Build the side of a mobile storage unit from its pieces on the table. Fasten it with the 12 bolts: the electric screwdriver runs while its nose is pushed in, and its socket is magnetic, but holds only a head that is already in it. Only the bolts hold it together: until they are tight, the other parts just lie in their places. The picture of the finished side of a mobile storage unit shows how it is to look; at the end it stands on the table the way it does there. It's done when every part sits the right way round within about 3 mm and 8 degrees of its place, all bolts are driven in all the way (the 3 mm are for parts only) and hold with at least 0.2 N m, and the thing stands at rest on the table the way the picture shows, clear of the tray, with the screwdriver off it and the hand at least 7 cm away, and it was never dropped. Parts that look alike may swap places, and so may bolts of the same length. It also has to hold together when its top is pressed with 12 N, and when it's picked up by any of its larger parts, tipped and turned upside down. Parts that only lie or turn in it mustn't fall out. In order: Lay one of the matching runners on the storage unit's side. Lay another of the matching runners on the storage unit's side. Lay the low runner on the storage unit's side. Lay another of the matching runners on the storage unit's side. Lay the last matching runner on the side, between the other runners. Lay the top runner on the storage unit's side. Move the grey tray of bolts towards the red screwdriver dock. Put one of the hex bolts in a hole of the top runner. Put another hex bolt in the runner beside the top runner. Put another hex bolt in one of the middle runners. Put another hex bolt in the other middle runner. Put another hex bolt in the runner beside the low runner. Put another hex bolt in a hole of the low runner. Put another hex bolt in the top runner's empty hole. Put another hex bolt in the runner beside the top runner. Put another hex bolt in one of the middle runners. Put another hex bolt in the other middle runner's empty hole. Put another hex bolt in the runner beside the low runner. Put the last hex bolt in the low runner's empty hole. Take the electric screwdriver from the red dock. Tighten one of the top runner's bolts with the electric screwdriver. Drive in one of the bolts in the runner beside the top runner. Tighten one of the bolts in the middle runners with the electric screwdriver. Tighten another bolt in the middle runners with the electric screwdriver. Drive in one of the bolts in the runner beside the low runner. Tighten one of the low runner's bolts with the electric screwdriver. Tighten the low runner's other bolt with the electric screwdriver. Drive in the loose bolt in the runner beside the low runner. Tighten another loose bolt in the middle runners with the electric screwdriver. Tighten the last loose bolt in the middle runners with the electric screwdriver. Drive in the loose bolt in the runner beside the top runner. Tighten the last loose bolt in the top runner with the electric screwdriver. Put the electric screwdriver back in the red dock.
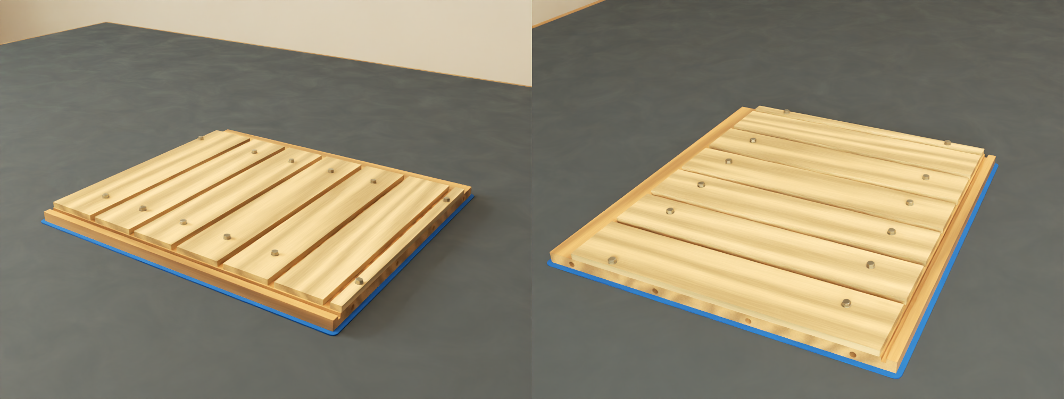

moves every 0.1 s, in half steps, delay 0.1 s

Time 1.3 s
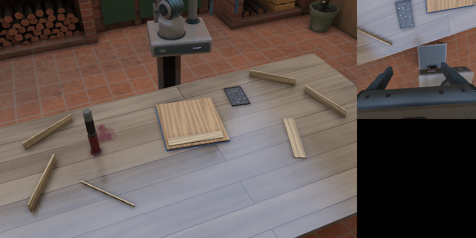C541 R551680649500600499401500486110e491603709

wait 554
R500494500
R500482500e500482500
R500466500e500462500
R500454500e500450500
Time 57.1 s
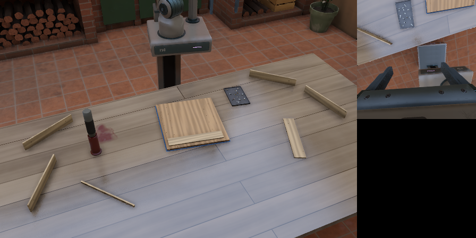C541 R551676649500600498401500486110e491599709

R500446500e500444500
R500440500e500436500
R500440500e501430498
R500444500e501428498
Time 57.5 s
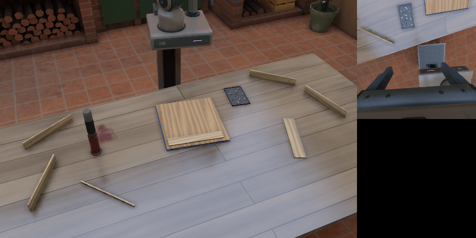C541 R552663649500600499401500486110e490589709

R500452500e502430497
R500464500e504438498
R498480499e504452498
hold
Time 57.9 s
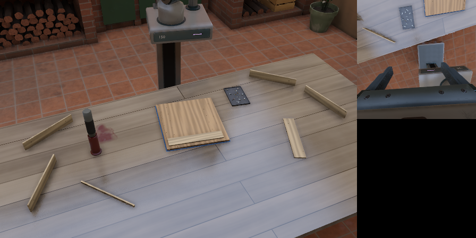C541 R551655649500600499401500486110e491579709

R500500500
hold
hold
hold
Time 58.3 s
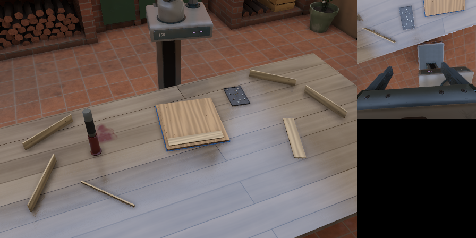C541 R551655649500600499401500486110e491578709

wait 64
R502504501500498500500
R507510500500496500500
R520528499500492500500
R537548496500486500500
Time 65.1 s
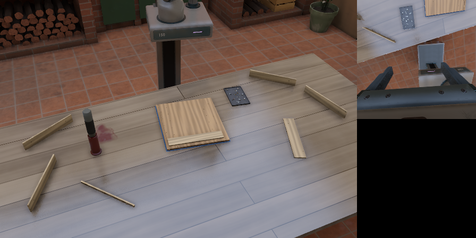C541 R553657649500600498401500484110e492578708

R548566494500480500500
R553576493500476500488
R557580491500476500500
R560582491498476499481
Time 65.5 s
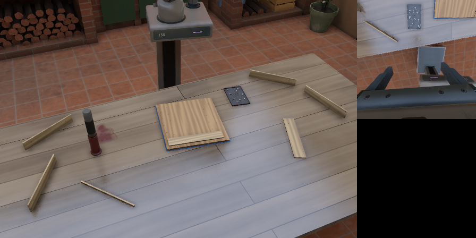C541 R563672648500600499405499468098e503580698

R561584489498474499500
R563580490500474500484
R563578493501474498500
R562580495500474497485
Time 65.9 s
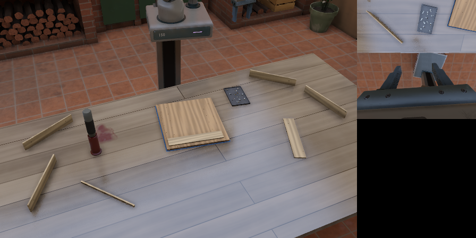C541 R577689645500600499413499451067e518586687

R559582495498476499500
R559584492498476499485
R557586491498474499500
R557586491500474500487
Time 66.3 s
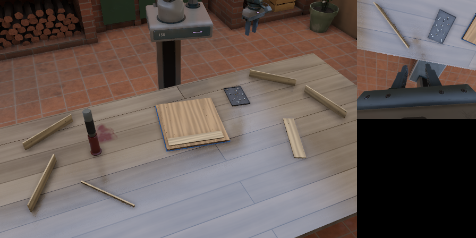C541 R590708644500600499424499435037e532596678

R558580494501476498500
R558576494500476497493
R559576495498474499500
R563580497500474500500
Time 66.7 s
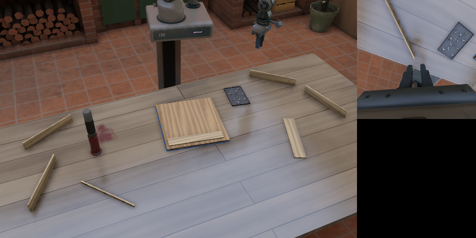C541 R603726642501600499438500422017e546610670

R561582496500476500500
R557582496498476499500
R549576495500476497500
R545570492500480497500
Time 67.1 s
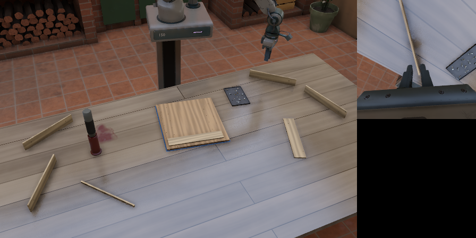C541 R616744642500600499454500411017e557628665

R533556491498486499500
R518538498498492499500
R506520499500496500500
hold
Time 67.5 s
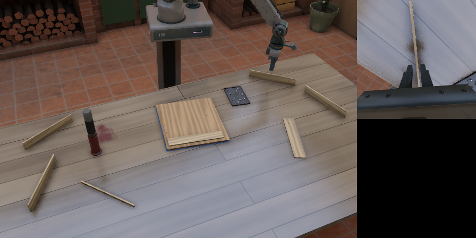C541 R622755641501600499462500408017e561637664

R498502499
hold
hold
hold
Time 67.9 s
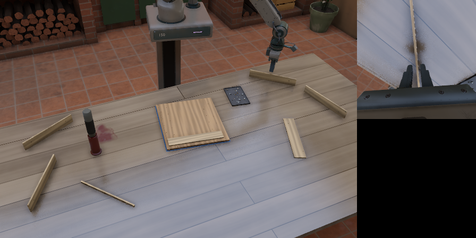C541 R622755640501600499462500407017e561637664

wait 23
R500500500
R501506498
R503514500
R503528500
R500538500500500497500
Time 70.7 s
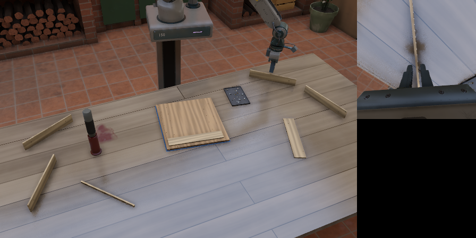C541 R622757640501600499462500407017e562640663

R497542500
R498538499
R500536500497500500500
R502532501493500503500
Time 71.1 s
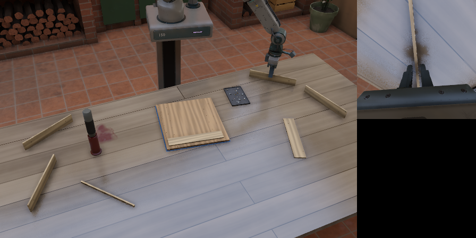C541 R622766640502600499462500407017e564646663

R502522501485500507500
R502510504476500510500
R501504506470500511500
R503500507473500511500
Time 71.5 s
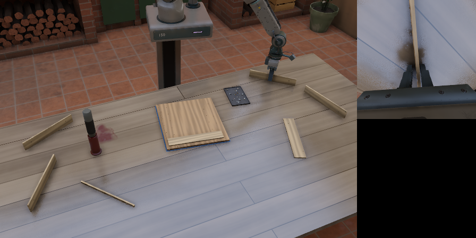C541 R623770641496599486463486408017e571648674

R500498503483500507500
R499498502
R499500502501500498500
R500500503509500497510
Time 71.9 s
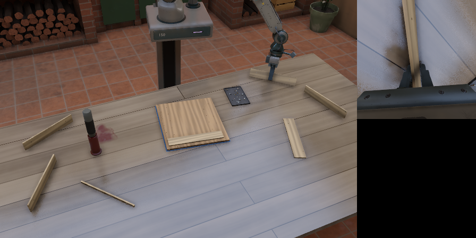C541 R623770642492597476464475410017e574648679

R502502504520500492500
R502504504527500489515
R500502503527500489500
R502502504521500490504
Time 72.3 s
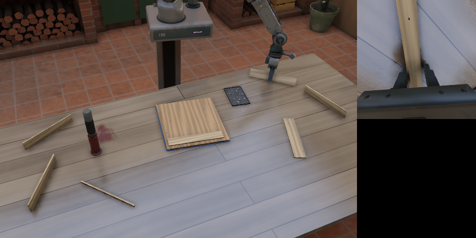C541 R623771642498600491463491408034e568648668

R502502504513500495500
R501500506507500497504
hold
R500500503500500500504
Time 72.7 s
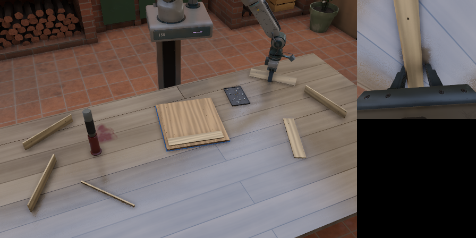C541 R624771643501600499462500407042e566649664

R500500503
R500500503500500500506
R502500501
R500502500
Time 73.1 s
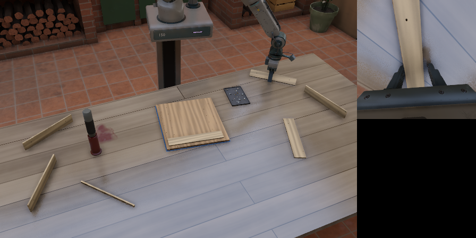C541 R624771644501600499462500407052e566649664

R500502500
R500502500
hold
hold
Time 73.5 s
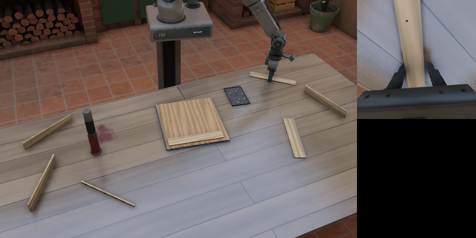C541 R624772644501600499462500407052e567650664

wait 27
R500500500500500500481
hold
hold
hold
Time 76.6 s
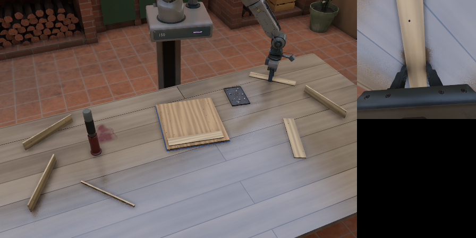C541 R624772644501600499462500407042e567650664

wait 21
R500498500
R500494500
R498488499500502500500
R494478498500504500500
R484468491500510500500
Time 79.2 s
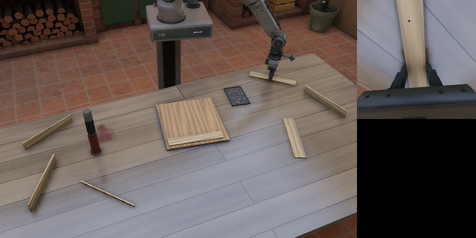C541 R624770644501600499461500408042e566647665

R467456477500520500500
R451448466500532500500
R434448459500542500500
R421454452500548500500
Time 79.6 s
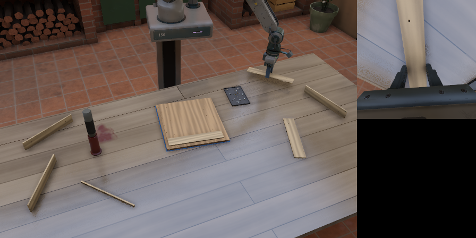C541 R616760638501600499445500416042e560635663

R415464451500552500500
R410472447502556501500
R408480446502556501500
R407488445500556500500
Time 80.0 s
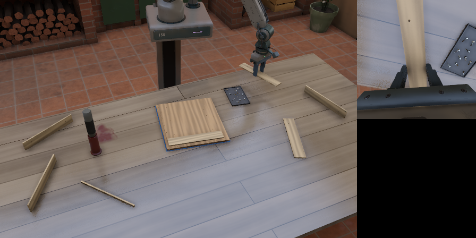C541 R597753627501600499416500445042e550625659

R408494446500556500500
R412498448500556500500
R413498447499556502500
R411498445499556502500
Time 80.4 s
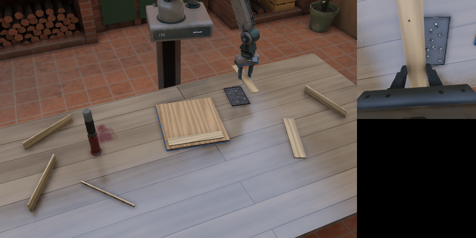C541 R577752616500600498401500485042e542621654

R411500445500558500500
R411500445500558500500
R409500449500556500500
R407500452500556500500
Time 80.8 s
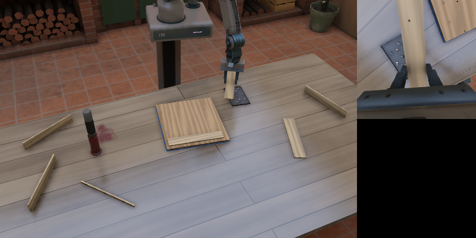C541 R558752604499600498404500528042e534620648

R406504449500556500500
R410506444500556500500
R412508444500556500500
R411512445500558500500
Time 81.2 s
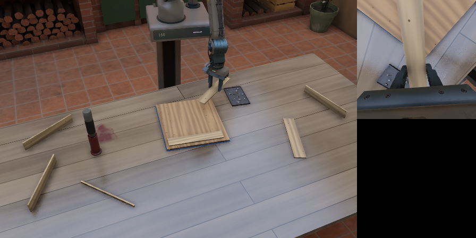C541 R538753593499600499425500566042e526622641

R412514444500556500500
R414520445500554500500
R418524446499552502500
R428528452499546502500
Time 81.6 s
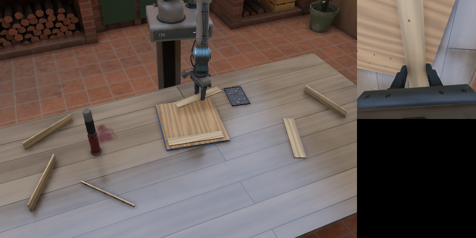C541 R519756581499600500459500591042e519630634

R451530466498532499500
R472532481498518499500
R489528492500508500500
R498520496
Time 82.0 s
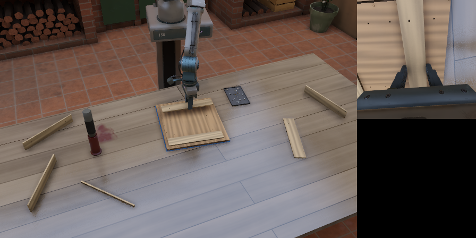C541 R510763575499600500479500598042e516637629

R500510500
R499504502
hold
hold
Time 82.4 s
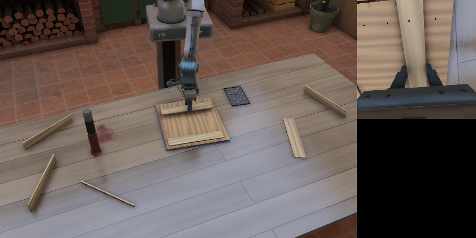C541 R510765575499600500479500598042e516638628

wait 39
R500500500
R499504502
R497510500
R497510500499502502500
R499508502
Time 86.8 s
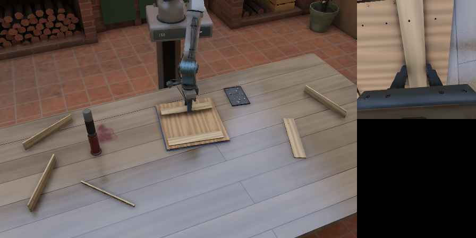C541 R509767575498600500480500598042e516639628

R499506502
R499504502
R500502500
R500502500
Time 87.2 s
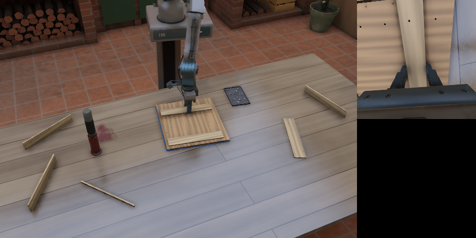C541 R509768575498600499480500598042e516640628

R500502500
R499502502
hold
R500500500
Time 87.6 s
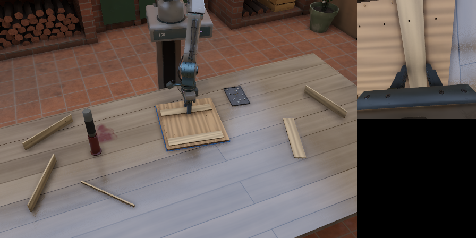C541 R509768575498600499480500598042e516640628

hold
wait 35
R500500500500500500514
R500500500500500500508
hold
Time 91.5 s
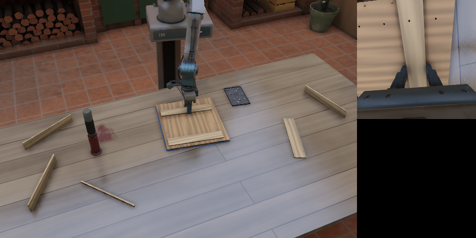C541 R509768575498600499480500598055e516640628

hold
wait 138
R500496500
R500484500
R500466500
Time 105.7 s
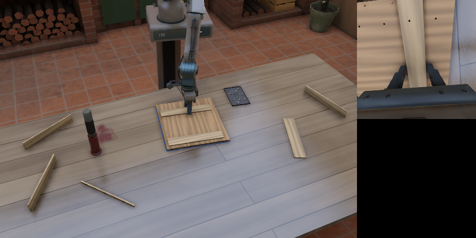C541 R509768575498600499480500598050e516639628

R500452500
R500442500
R499446502
R500464503
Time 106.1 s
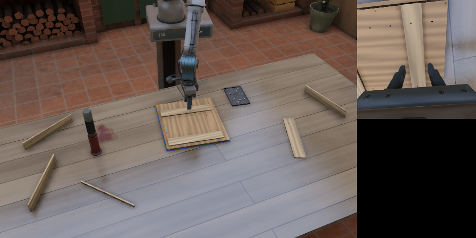C541 R509757575498600499480500598050e517631632

R499482502
hold
R500498500
hold
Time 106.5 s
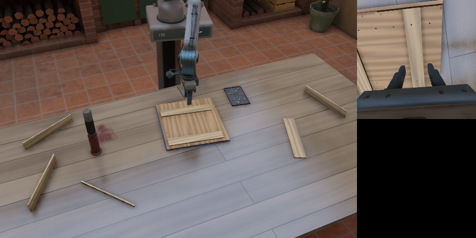C541 R509753575498600499480500598050e517629633

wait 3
B501500501
R504500501 B507500506
R515500503500498500500 B518500514
R529502503500494500500 B531501525
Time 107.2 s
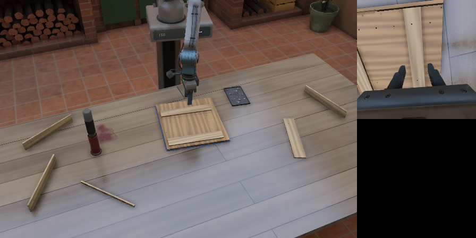C541 R512753574498600499479500598050e520629630

R538502505500492500500 B542501534
R541502507500492500500 B551502540
R533500508500494500500 B557502545
R529502508500494500500 B562503549
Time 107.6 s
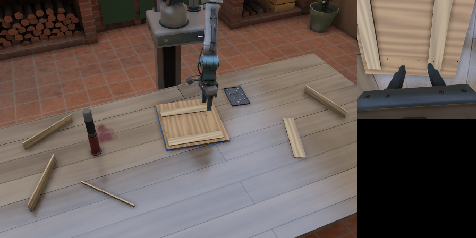C541 R539753561498600499464501593050e539629617

R520500507 B564503550
R513500506502496501500 B564503550
R503500502500498500500 B561503547
R496500499 B556502543
